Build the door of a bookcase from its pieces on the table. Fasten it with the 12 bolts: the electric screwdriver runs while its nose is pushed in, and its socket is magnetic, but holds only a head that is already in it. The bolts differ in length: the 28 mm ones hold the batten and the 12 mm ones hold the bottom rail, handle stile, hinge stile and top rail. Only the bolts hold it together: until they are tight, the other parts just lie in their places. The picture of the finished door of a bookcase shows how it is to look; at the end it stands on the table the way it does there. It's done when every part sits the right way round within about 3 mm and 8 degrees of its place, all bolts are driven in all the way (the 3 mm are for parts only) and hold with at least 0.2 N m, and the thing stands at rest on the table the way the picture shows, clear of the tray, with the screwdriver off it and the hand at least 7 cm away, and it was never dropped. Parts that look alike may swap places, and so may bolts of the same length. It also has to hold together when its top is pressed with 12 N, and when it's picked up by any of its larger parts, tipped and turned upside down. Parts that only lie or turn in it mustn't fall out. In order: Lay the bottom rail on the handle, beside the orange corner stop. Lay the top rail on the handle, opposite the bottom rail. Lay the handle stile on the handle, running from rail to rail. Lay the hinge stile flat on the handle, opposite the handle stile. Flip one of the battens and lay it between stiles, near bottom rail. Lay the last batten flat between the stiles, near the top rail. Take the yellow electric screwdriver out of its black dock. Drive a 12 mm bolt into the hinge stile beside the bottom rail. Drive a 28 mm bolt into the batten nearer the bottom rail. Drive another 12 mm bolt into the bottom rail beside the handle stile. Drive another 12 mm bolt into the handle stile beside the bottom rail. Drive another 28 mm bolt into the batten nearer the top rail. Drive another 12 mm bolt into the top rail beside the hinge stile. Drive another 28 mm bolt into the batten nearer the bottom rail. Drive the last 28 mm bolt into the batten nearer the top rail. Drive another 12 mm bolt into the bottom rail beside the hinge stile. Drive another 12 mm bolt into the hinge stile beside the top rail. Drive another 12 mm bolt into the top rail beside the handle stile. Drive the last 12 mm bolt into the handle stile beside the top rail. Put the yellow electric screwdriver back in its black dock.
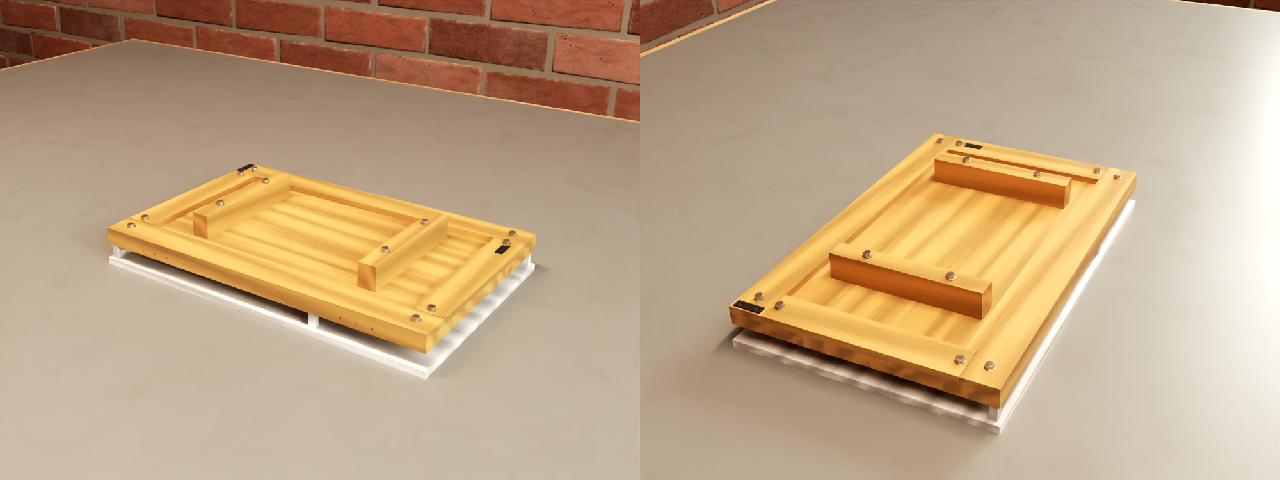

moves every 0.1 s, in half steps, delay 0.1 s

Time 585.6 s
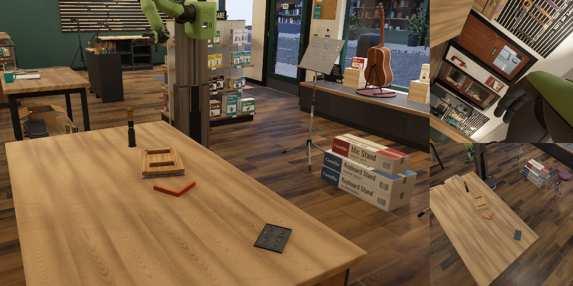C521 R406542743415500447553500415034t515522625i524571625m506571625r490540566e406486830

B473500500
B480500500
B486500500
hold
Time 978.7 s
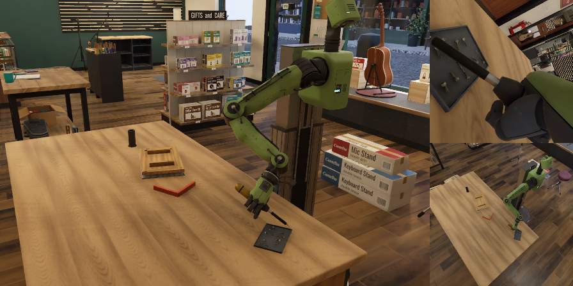C521 R537678546451587506469489406000t535564603i520537569m505536568r491533562e526603617

hold
hold
hold
Rr500508492
Rm500508490
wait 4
Rm499508490
hold
Rr499508493
hold
hold
hold
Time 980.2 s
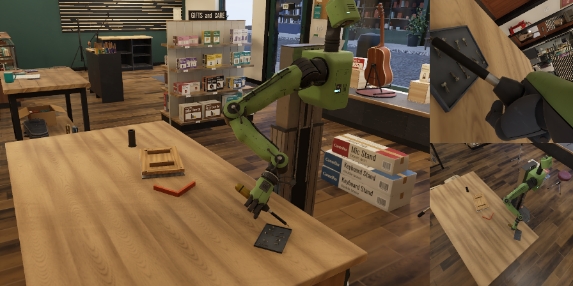C521 R537678546451587506469489406000t535564603i520537569m505536568r491533562e526603617

Rm500508490
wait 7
Rm501508490
hold
hold
hold
hold
hold
Rm500508490
hold
hold
hold
hold
hold
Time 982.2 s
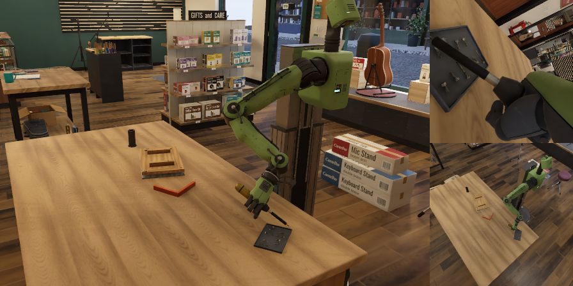C521 R537678546451587506469489406000t535564603i520537569m506536568r491533562e526603617

Rm499508490
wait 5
Rm500508490
hold
R502492495501498502500r499509494
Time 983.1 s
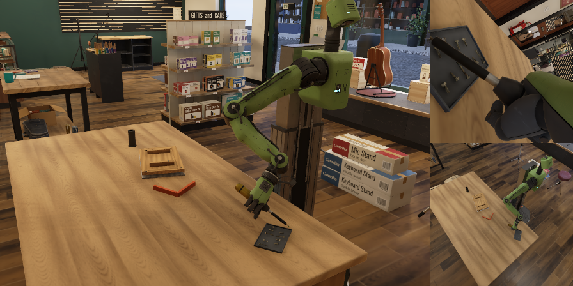C521 R537678546451587506469489406000t535564603i520537569m505536568r491533562e526603617

R501476482498492505500
R501456465497486510500
R501438454495482515500r499508493
R501426445495478519500m501508490
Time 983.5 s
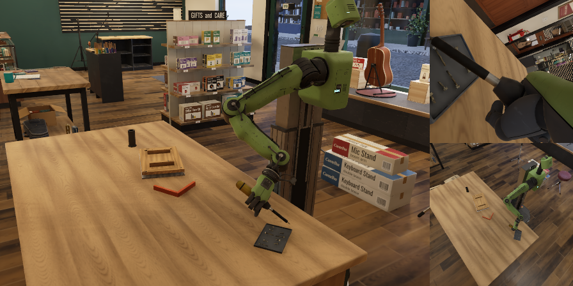C521 R537672540446584501476486404000t535564603i520537569m505536568r491534563e525599614

R502420443496474523500
R504418440498474527500
R506420441498474527500
R507424443499474529500
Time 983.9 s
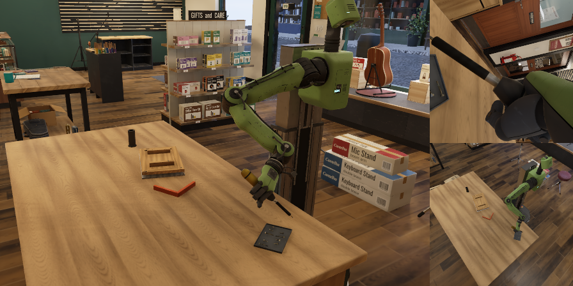C521 R537655528433574488497481402000t535564603i520537569m506536568r490533562e524586604

R506426446499476529500
R508428445500478530500r500508492
R508430445500478530500m500508490
R510432444500478532500
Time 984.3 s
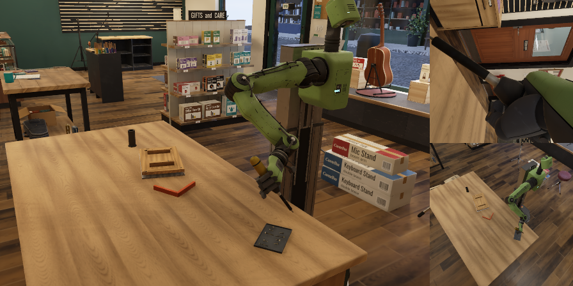C521 R537639516422558475518482403000t535564603i520537569m506536568r491533562e527571593

R511432443500480532500
R511432442500482532500
R510432440500484532500m499508490
R510432440498484533500
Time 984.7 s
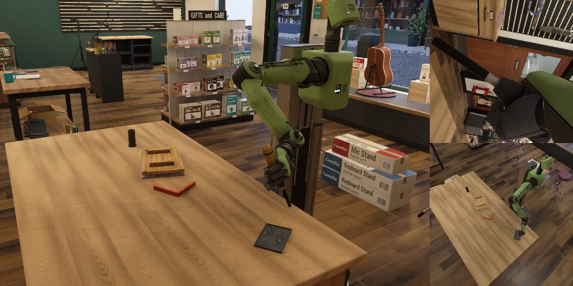C521 R539625503415538464535488407000t535564603i520537569m506536568r491533562e534558584

R510430440498486533500r499508493
R512428439498488533500
R511430442498490531500
R512438450498490527500
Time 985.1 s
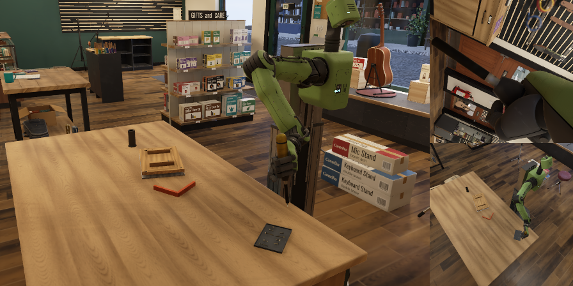C521 R540610490412516455545497411000t535564603i520537568m505536568r491533562e543548576

R512450461498494520500
R509466475499496513500m500508490
R505484487
hold
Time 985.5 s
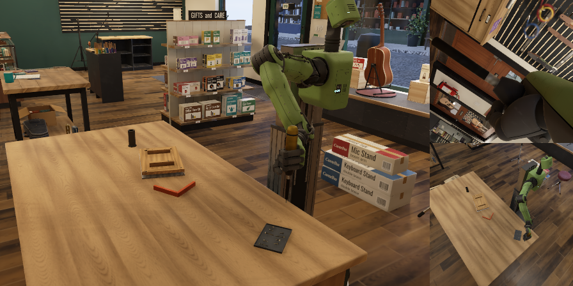C521 R542601482413503451549503413000t535564603i520537568m505536568r491533562e549543573

hold
hold
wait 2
R497498503 B500500496
R486498508502504499500m501508490 B500500488
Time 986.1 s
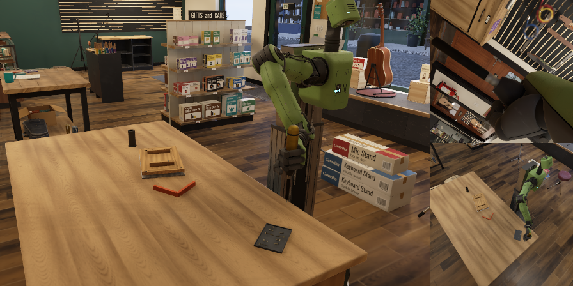C521 R542600482413503451549503413000t535564603i520537568m505536568r491533562e550543572

R469498515502508499500 B500500477
R455498521501512497500 B500500467
R447498524503512497500 B500500458
R449500523504512498500 B500500450
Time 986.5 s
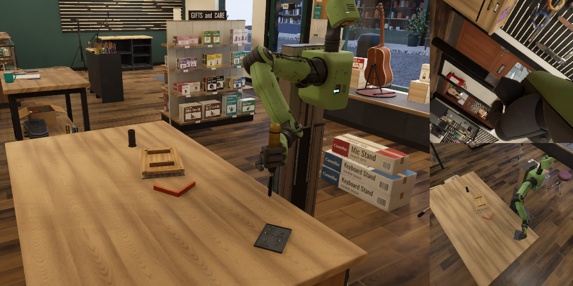C521 R526600489408503460540503408000t535564603i520537568m506536568r491533562e540545580

R453500523502512499500 B500500442
R460500523502512499500m500508490 B500500436
R464500523499512498500 B500500429
R468502522499510498500 B500500424
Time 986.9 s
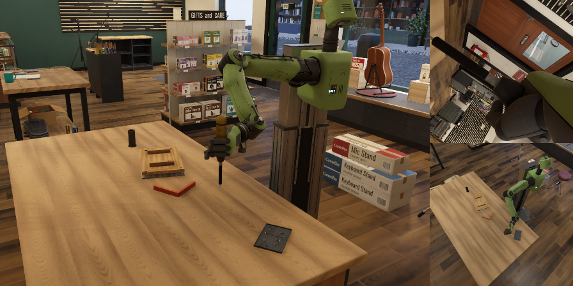C521 R488601514401504485516505401000t535564603i520537568m506536568r491533562e519551602

R473502520500508500500m499508491 B500500420
R481502517500508500500 B500500417
R487500516500506500500 B500500415
R492500512i501510489 B500500415
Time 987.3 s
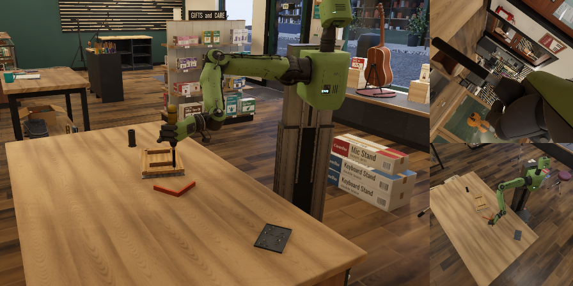C521 R450602555401504514486505401000t535564603i520537568m505536568r491533562e504554632

R497498508499502498500 B500500416
B500500418
R506496498 B500500420
R508496493500498500500m500508491 B500500424
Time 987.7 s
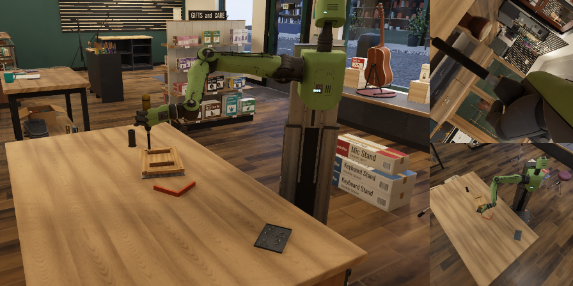C521 R425602603408505539461505408000t535564603i520537568m505536568r491533562e497555664

R511496485500496500500 B500500429
R514494477499494498500r499509494 B500500436
R516492470499492498500 B500500443
R516492465499490498500 B500500451
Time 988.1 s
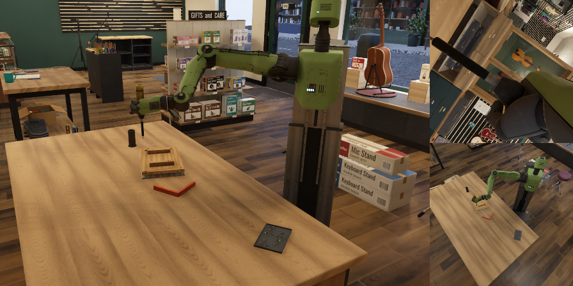C521 R416602643417504555445505416000t535564603i520537568m505536568r491533562e497553689

R515494462500490500500 B500500460
R514496455498488501500 B500500469
R514496449498488501500 B500500479
R513496447498488501500i502509488r499508493 B500500488
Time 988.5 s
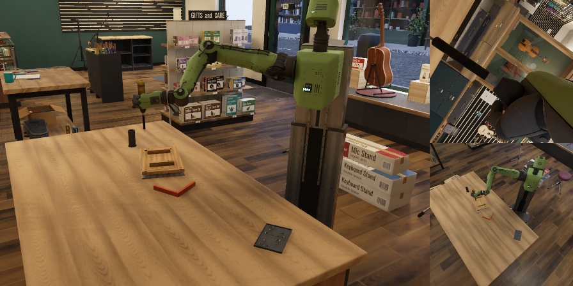C521 R415601661419504559442504419000t535564603i520537569m505536568r491534562e499549699

R512496445498488501500m501508491
R510498451498488501500
R509498464500492500500
R504498479500496500500
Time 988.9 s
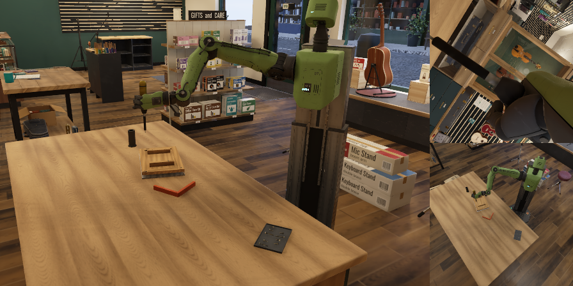C521 R416601654415503553448503415000t535564603i520537568m506536568r490533562e499544692

R501498493499498498500m500508491r500508493
hold
hold
hold
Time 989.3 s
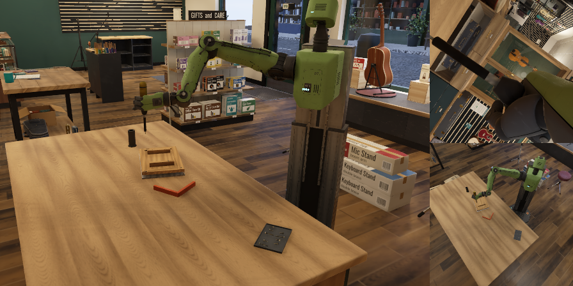C521 R417601651414503550450503414000t535564603i520537568m506536568r491533562e499543690

Rm499508491
Ri501509489
hold
Rr499508493
R502502499
R502514499e500518500
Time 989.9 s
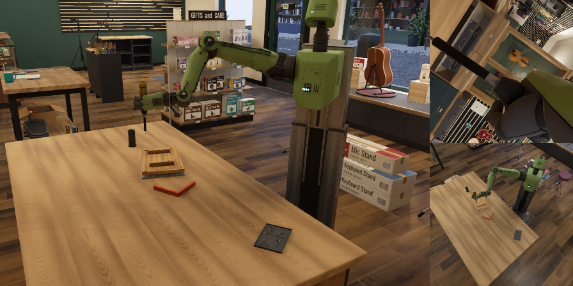C521 R417601651414503550450503414000t535564603i520537568m505536568r491533562e499543690

R502532499e501536502
R501548502e500552506
R501554502m500508491e500560506
R500558500e500564506
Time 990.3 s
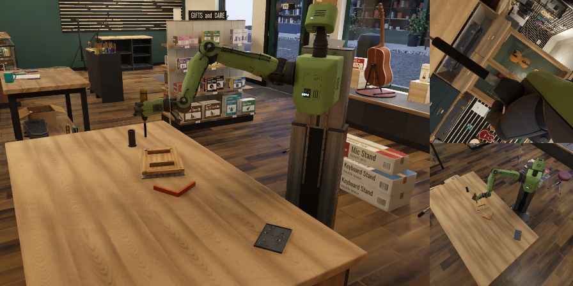C521 R417609651414503550450503414000t535564603i520537568m505536568r491533562e499549689

R502556499e500566506
R502550499e502566510
R502538499e503556514
R502524499e502542516
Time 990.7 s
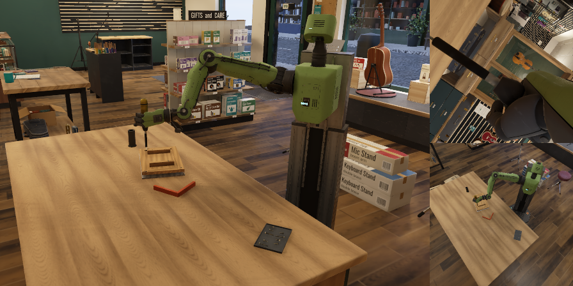C521 R417620651414504550450504414000t535564603i520537568m505536568r491533562e498560688

hold
hold
Rr499509494
hold
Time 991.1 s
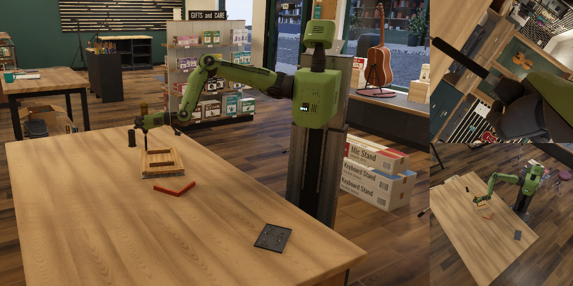C521 R417622651414503550450503414000t535564603i520537568m505536568r491533562e499565690

Ri501509489
hold
R501500502
R503512501r499508493e501516502
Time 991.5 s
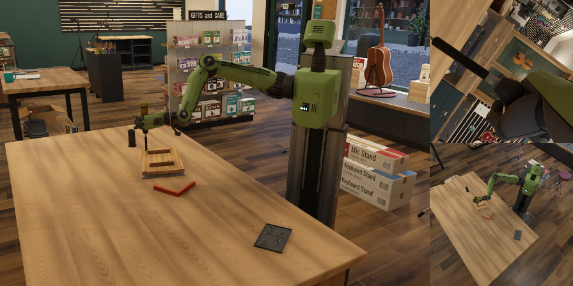C521 R417622651414503550450503414000t535564603i520537568m505536568r491533562e499565690

R502528499e501532502
R500544500e500550504
R500554500e500560506
R501560502e500566506
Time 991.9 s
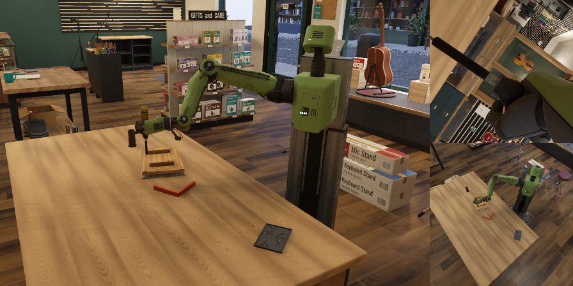C521 R417630651414503550450503414000t535564603i520537568m505536568r490533562e499570689

R502558499e501568508
R502552499e503566512
R502540499e503560514
R502526499e502546516
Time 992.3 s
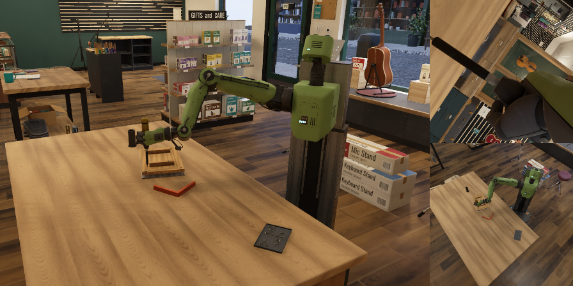C521 R417642651414504550450504414000t535564603i520537568m505536568r490533562e498581688

R500510500
hold
R502496499
Rm501508491
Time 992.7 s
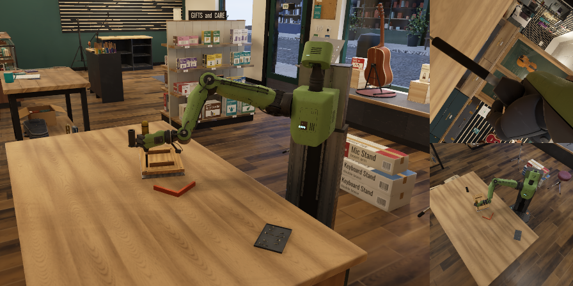C521 R417644651414503550450503414000t535564603i520537568m505536568r490533562e499586690

hold
hold
Rm500508491
hold
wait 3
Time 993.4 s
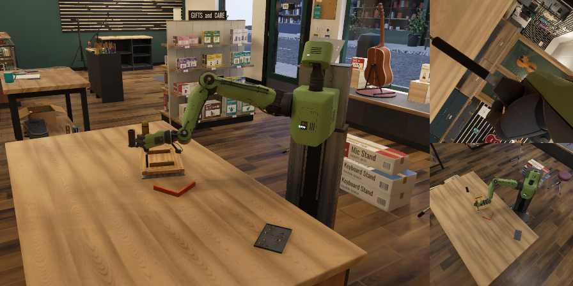C521 R417644651414503550450503414000t535564603i520537568m506536568r491533562e499586689

hold
hold
Rm499508491
Ri501509488
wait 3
Rm500508491
hold
hold
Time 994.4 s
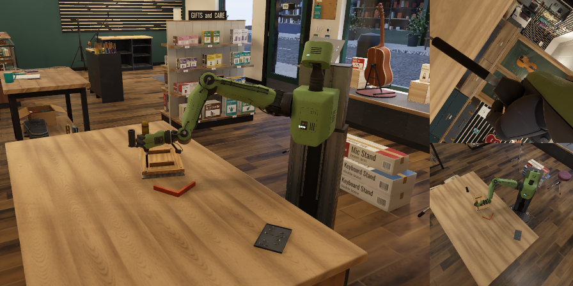C521 R417644651414503550450503414000t535564603i520537568m505536568r490533562e499586689

hold
Rr500509493
hold
hold
Ri501509489
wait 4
Rm501508491
hold
hold
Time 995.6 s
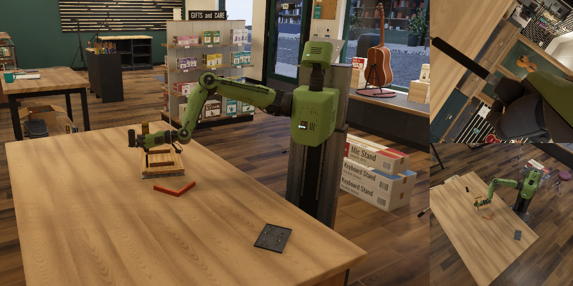C521 R417644651414503550450503414000t535564603i520537568m506536568r491533562e499586689

Rm500508491
hold
Rr499508493
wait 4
Rm499508491
hold
hold
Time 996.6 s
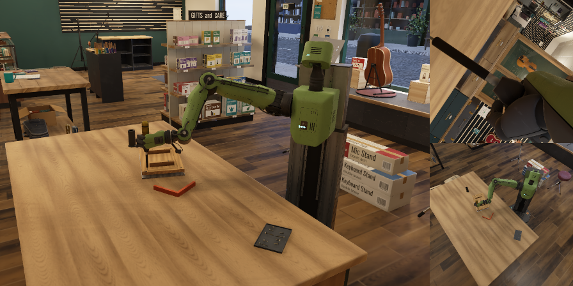C521 R417644651414503550450503414000t535564603i520537568m505536568r491533562e499586689

hold
Rr499509494
hold
hold
Rm500508491
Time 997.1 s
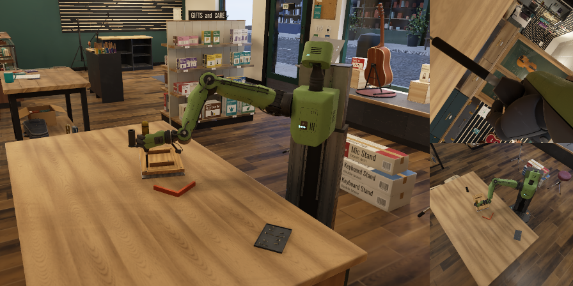C521 R417644651414503550450503414000t535564603i520537568m505536568r491533562e499586689

hold
hold
Rr499508493
hold
hold
hold
Ri502509489
Rm501508491
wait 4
Rm500508491
hold
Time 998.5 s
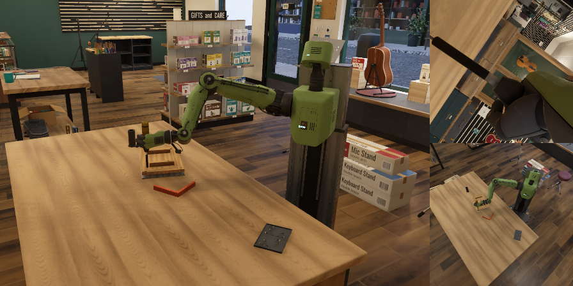C521 R417644651414503550450503414000t535564603i520537568m506536568r491533562e499586689

hold
Rm499508491
Ri501510489
hold
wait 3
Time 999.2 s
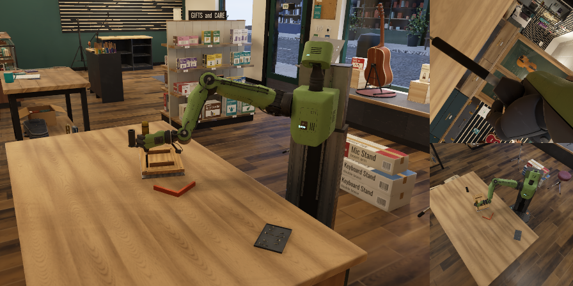C521 R417644651414503550450503414000t535564603i520537568m505536568r490533562e499586689

hold
hold
hold
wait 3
Rm500508491
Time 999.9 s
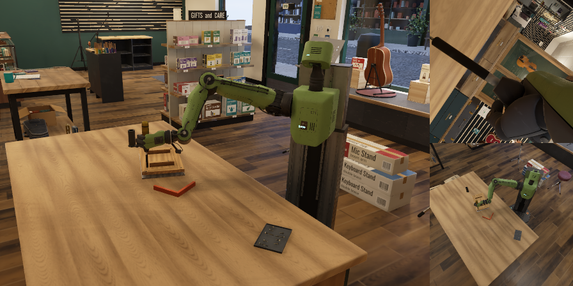C521 R417644651414503550450503414000t535564603i520537568m505536568r490533562e499586689

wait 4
Rr500509494
hold
Rm501508492
Ri501509489
Rr499508493
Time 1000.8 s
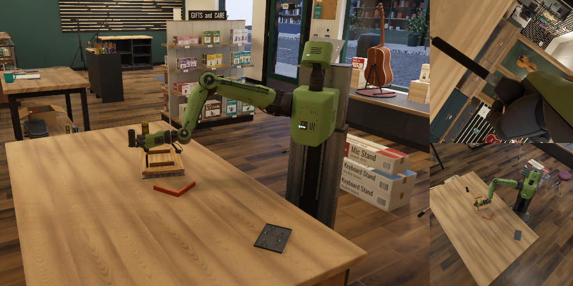C521 R417644651414503550450503414000t535564603i520537568m506536568r491534562e499586689

Rm500508491
hold
hold
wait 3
Rm499508491
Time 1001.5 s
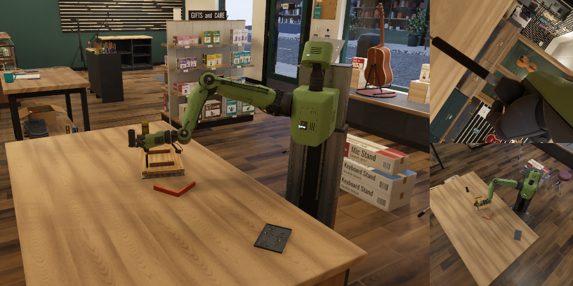C521 R417644651414503550450503414000t535564603i520537568m506536568r491533562e499586689

hold
Rr499508493
hold
Ri501509488
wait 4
Rm500508490
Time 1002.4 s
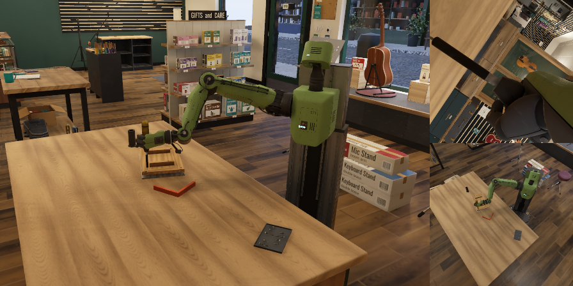C521 R417644651414503550450503414000t535564603i520537568m505536568r491533562e499586689

hold
hold
hold
hold
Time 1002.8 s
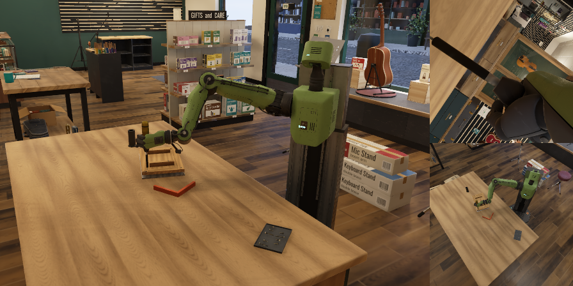C521 R417644651414503550450503414000t535564603i520537568m505536568r491533562e499586689

hold
hold
Rm501508491
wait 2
Rm500508491
hold
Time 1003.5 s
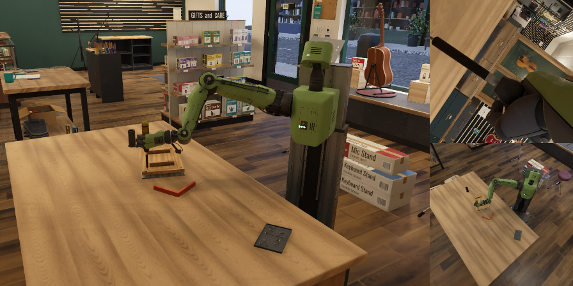C521 R417644651414503550450503414000t535564603i520537568m506536568r491533562e499586689

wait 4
Ri501509489
hold
hold
Rm499508491
hold
hold
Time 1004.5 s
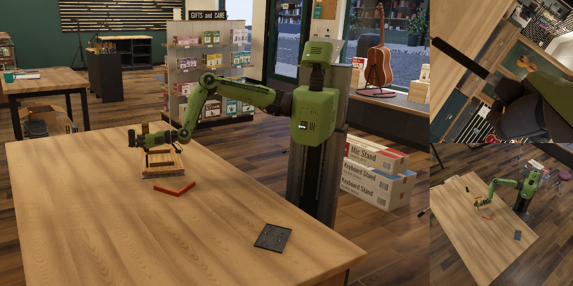C521 R417644651414503550450503414000t535564603i520537568m505536568r491533562e499586689

hold
hold
hold
hold
hold
Ri502509489m500508492
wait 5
Rm501508491
